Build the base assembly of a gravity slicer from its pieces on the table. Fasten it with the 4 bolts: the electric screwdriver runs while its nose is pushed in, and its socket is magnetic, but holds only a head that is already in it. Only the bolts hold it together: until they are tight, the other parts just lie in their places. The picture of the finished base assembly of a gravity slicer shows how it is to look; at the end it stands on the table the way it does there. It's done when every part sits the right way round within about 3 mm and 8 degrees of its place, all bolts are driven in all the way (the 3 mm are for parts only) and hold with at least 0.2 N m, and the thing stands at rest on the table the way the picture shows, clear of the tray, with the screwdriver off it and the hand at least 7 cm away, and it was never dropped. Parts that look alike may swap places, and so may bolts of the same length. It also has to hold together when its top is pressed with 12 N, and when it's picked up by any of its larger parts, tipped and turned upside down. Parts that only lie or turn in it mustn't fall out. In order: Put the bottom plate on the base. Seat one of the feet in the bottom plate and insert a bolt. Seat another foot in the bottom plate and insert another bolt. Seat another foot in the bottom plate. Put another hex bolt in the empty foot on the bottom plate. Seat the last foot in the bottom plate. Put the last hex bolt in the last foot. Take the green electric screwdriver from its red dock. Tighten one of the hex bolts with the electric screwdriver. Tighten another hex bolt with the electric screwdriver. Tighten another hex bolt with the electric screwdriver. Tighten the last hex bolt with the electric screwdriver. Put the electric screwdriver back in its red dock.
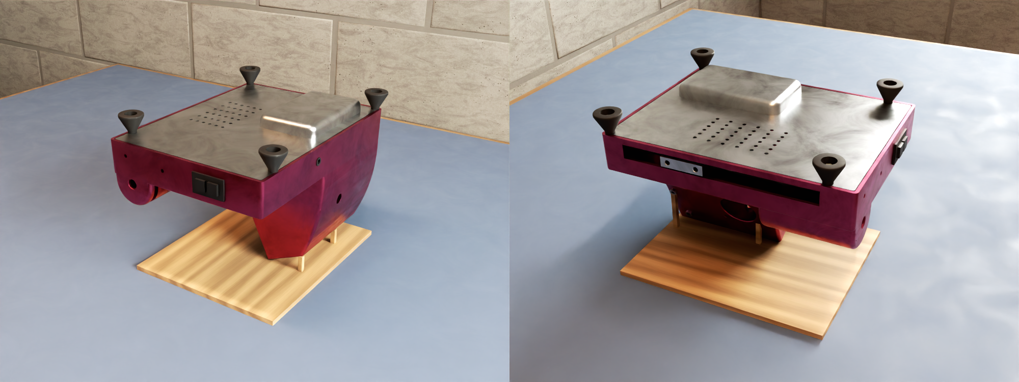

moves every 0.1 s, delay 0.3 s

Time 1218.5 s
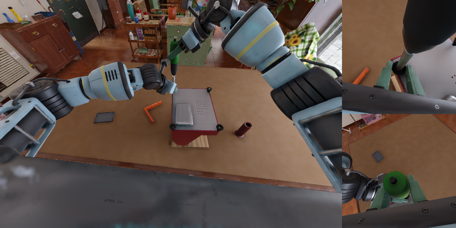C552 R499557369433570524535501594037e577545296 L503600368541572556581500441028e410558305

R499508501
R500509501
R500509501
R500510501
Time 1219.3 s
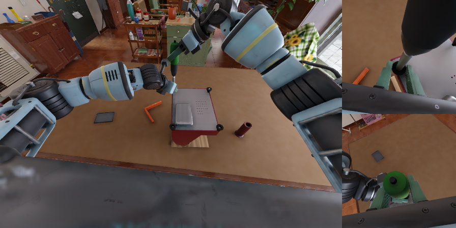C552 R499558369433570525535501594037e577545296 L503600368541572556581500441028e411558305

hold
hold
R500510502
hold
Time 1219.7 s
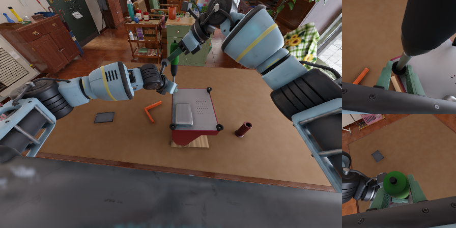C552 R499558369433570525535501594037e577546296 L503600368541572556581500441028e410558305

hold
R499510501
hold
hold
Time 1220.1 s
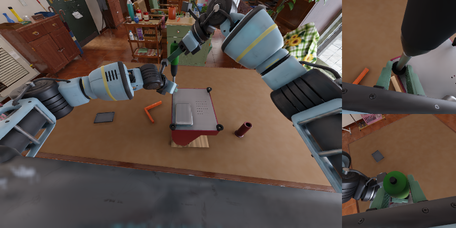C552 R499559369433570525535501594037e577546296 L503600368541572556581500441028e411558305

R500510501
hold
R500510502
hold
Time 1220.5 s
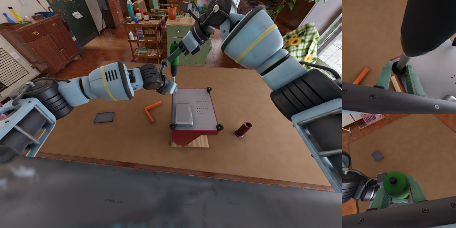C552 R499559369433570525535501594037e577546296 L503600368541572556581500441028e410558305

R500511501
hold
hold
hold
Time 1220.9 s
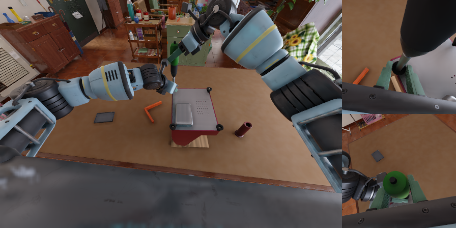C552 R499559369433570525535501594037e577546296 L503600368541572556581500441028e411558305

hold
R499510502
R500511502
hold
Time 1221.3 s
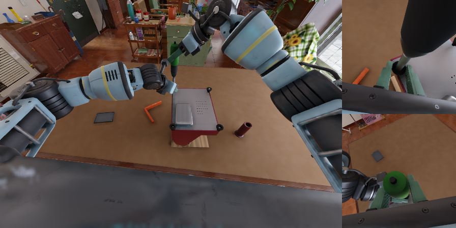C552 R499559369433570525535501594037e577546296 L503600368541572556581500441028e410558305

hold
L500500500
hold
hold
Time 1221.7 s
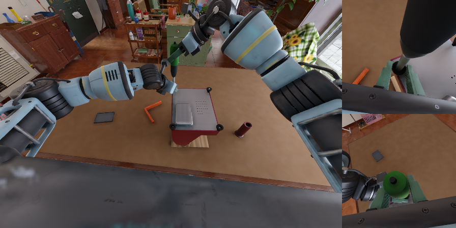C552 R499559369433570525535501594037e577546296 L503600368541572556581500441028e411558305

hold
hold
Re503500500
hold
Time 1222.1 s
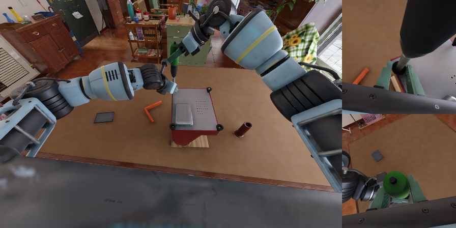C552 R499559369433570525535501594037e577546296 L503600368541572556581500441028e411558305

hold
hold
hold
hold
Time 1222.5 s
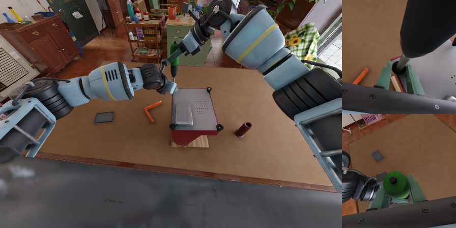C552 R499559369433570525535501594037e578545296 L503600368541572556581500441028e410558305

hold
hold
hold
hold
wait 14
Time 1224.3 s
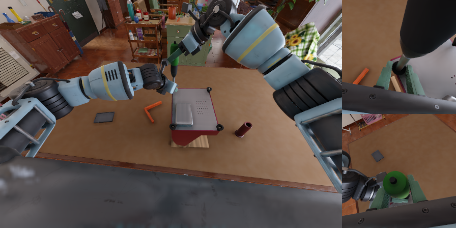C552 R499559369433570525535501594037e578545296 L503600368541572556581500441028e411558305

hold
hold
hold
hold
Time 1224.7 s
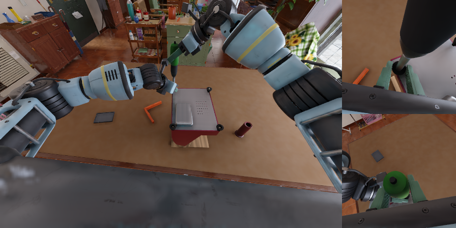C552 R499559369433570525535501594037e578545296 L503600368541572556581500441028e411558305

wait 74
L500500500500500500514
hold
hold
hold
R499510502
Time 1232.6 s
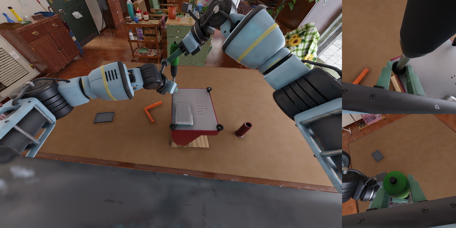C552 R499559369433570525535501594037e578545296 L503600368541572556581500441031e411558305

R499508502 L499499500
R500505501 L497496498e496494500
R500499501 L496491496
R501493501500501499500 L497487495499502500500
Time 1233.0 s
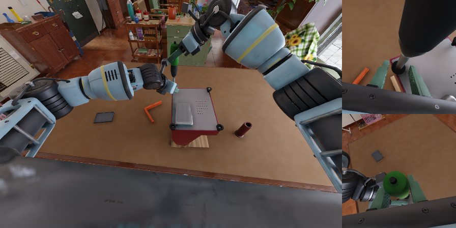C552 R499559369433570525535501594037e578545296 L503600367541572556581500441042e410558305

R504487501500503499500 L500483494499504500500
R509480501501505500500 L504479494500505500500
R516479500501506499500 L513477494500507500500
R521484500500508500500 L520480495499509501500
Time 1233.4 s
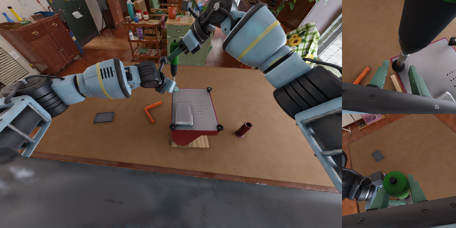C553 R499558369433570525536501593037e578544295 L502596365542572556580500440042e408555304

R528487501500510500500 L528483497499511501500
R534489501500511500500 L533488499499512500500e524490508
R539490500500512500500 L539493500499513500500
R542492500500512500500 L541498501500513500500
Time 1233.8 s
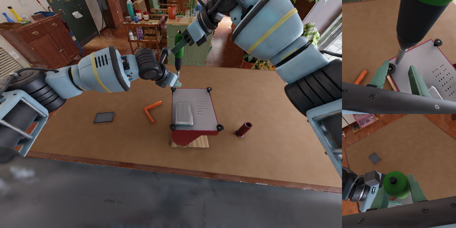C552 R505550369436571531544500590037e583540294 L507587363547572551574500432042e410550305

R541494500500511500500 L542504501500513499500
R539496500500510500500 L540509501500512499500
R536498500500510500500 L537513501500511499500
R533500500500510500500 L532515502500510499500
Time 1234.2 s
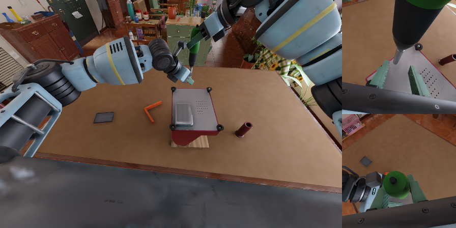C553 R521546370443571542559500580037e595538290 L523583363555573540560499420042e422548309

R529503500500508500500 L526517502501507499500
R524506499500507500500 L521517502501505499500
R519509499500506500500 L515515502
R514510500500504499500 L510512502500501500500
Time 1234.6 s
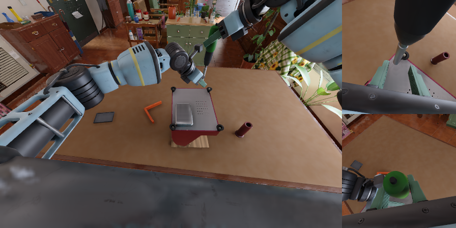C553 R537545370450571550571500570037e605539285 L539588364562572530545498411042e437552309

R509510500500502500500 L506508502
R505509500500501500500 L504505502e506498499
R503507500500501500500
R501504499
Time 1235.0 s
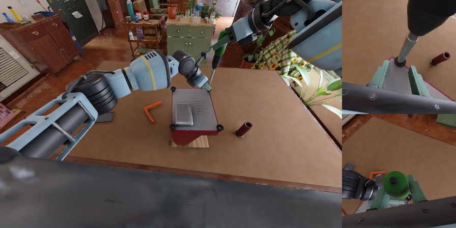C553 R546549370455571554577500564037e610541281 L546594365564572527540499409042e446556308

hold
hold
hold
hold
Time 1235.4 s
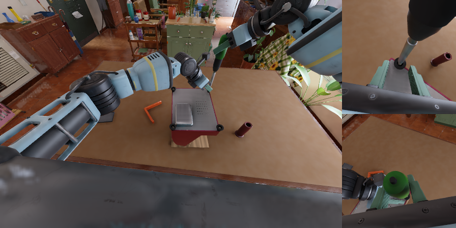C553 R547552370456571555578500563037e611543280 L547596366564572527541499409042e447555308

hold
hold
hold
hold
hold
hold
hold
R500499500
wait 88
L501501500
R500501499 L503502500
R501503499 L505504500
R502505499 L507507500501500500500
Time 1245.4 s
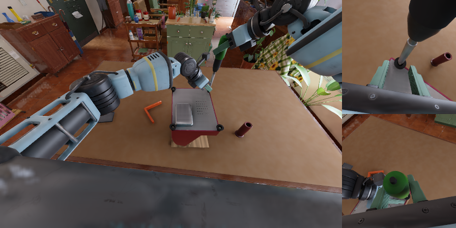C553 R547552370456571555578500563037e611543280 L547596366564572527541499409042e447555308

R502506499 L507508501
R501505499 L507507501
R501502500 L505505502
L503503501
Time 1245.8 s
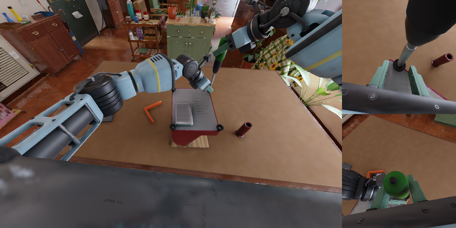C553 R548554370456571555578500563037e612543280 L549598366564572528541499409042e449556308

L501502500
hold
L500500500
L500499500500500500497
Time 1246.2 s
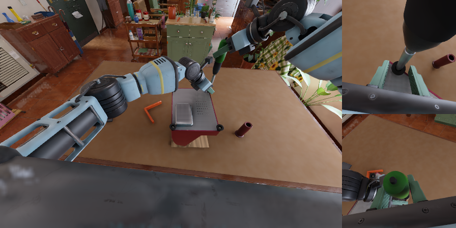C553 R548555370456571555578500563037e612544280 L551600366564572528541499409042e453558307

hold
hold
L500500500500500500497
hold
L500500500500500500497
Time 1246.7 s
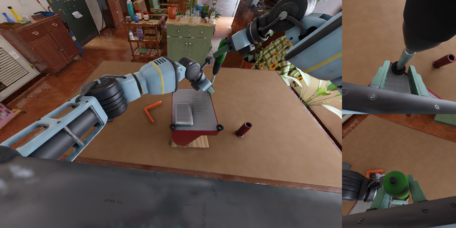C553 R548555370456571555578500563037e612544280 L551600366564572528541499409039e453558307

hold
L500500500500500500497
hold
L500500500500500500497
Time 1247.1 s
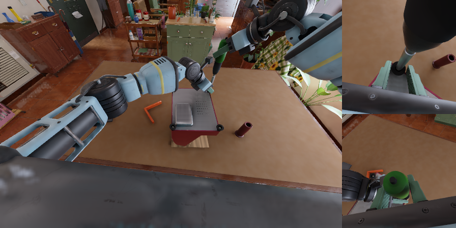C553 R548555370456571555578500563037e612544280 L551600366564572528541499409033e453558307

hold
L500500499500500500497
hold
L500500500500500500497
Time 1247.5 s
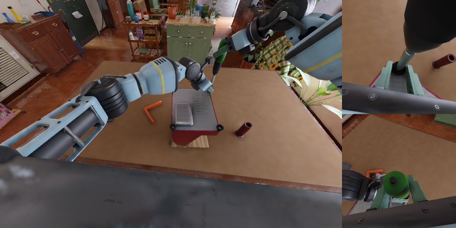C553 R548555370456571555578500563037e612544280 L551600367564572528541499409029e453558307

hold
hold
hold
hold
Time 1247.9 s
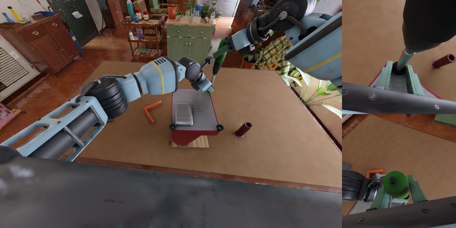C553 R548555370456571555578500563037e612544280 L551600366564572528541499409028e453558307

hold
hold
hold
hold
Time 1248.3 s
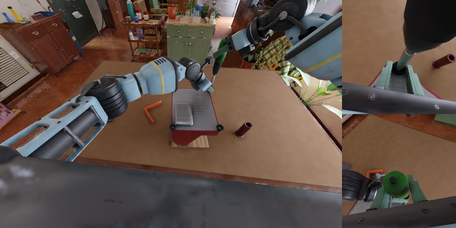C553 R548555370456571555578500563037e612544280 L551600366564572528541499409028e453558307

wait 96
R500501499
R500504499
R500506500
R500508500
R500509500
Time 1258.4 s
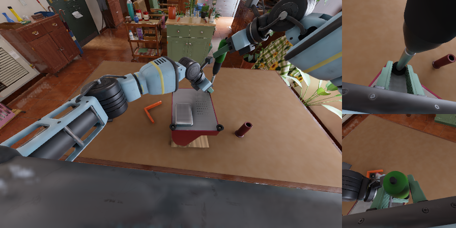C553 R548556370456571555578500563037e612544280 L551600367564572528541499409028e453558307

R500509500
R501507501 L500500500
R500508501
R500509501
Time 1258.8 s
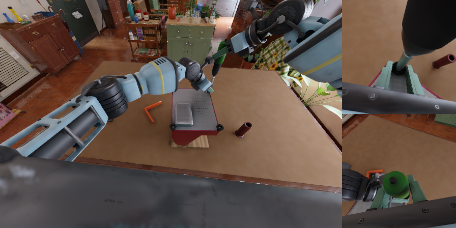C552 R548557370455570555578500563037e613546279 L551600367564572528541499409028e453558307

R500509501
hold
R500510501
hold
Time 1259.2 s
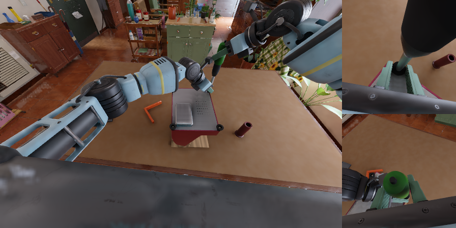C552 R548558370456570555578500563037e613546280 L551600367564572528541500409028e453558307

R500510501
R500511501
hold
hold
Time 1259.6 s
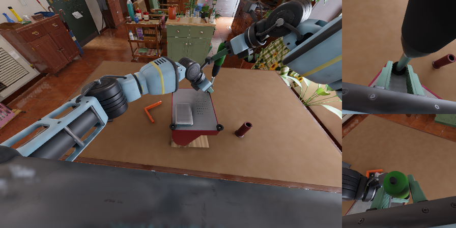C552 R548558370455570556578499563037e613546279 L551600367564571528541500409028e453558307

hold
hold
hold
R500511502
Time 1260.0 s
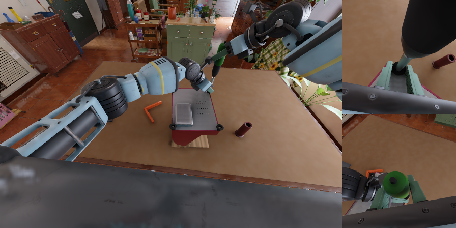C552 R548558369455570556578499563037e613546279 L551600367564571528541500409028e453558307

hold
hold
hold
hold
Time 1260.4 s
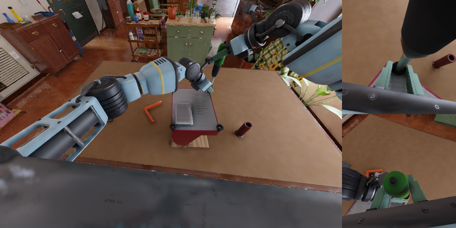C552 R548558370455570556578499563037e613546279 L551600367564571528541500409028e453558307

hold
R500511501
hold
hold
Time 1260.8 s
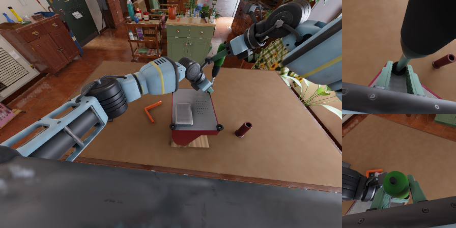C552 R548559370455570555578499563037e613546279 L551600367564572528541500409028e453558307

hold
R500511502
hold
hold
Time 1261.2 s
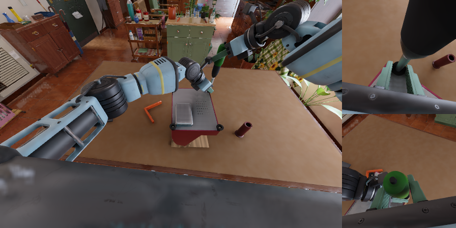C552 R548559370455570556578499563037e613547279 L551600367564572528541500409028e453558307

R500511501
hold
hold
R500511502
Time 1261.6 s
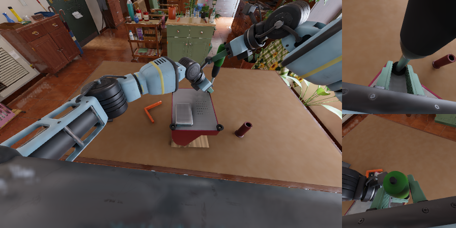C552 R548559370455570555578499563037e613547279 L551600367564572528541500409028e453558307

hold
hold
hold
hold
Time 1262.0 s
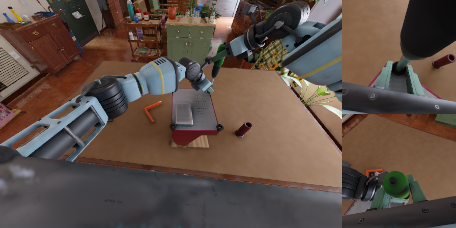C552 R548559369455570555577499564037e613547279 L551600367564572528541499409028e453558307

hold
hold
R501512501
Re491527503
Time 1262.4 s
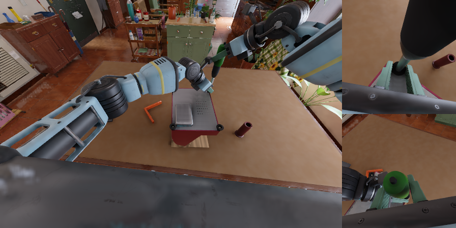C552 R548559370455570555578499563037e613547279 L551600367564572528541499409028e453558307

hold
hold
R500511502
R500511502
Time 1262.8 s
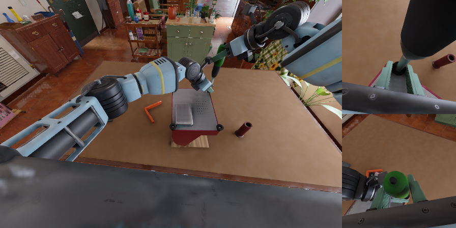C552 R548559370455570556577499563037e612550280 L551600367564572528541499409028e453558307

hold
hold
hold
hold
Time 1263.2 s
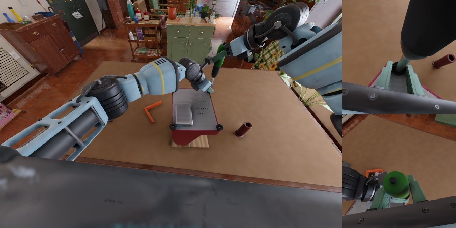C552 R548559370455570555578500563037e611552280 L551600367564572528541499409028e453558307

hold
hold
hold
hold
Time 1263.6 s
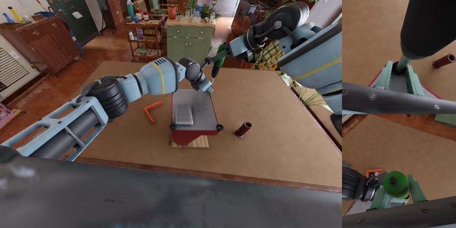C552 R548559370455570555578500563037e611552280 L551600367564572528541499409028e453558307

hold
hold
hold
hold
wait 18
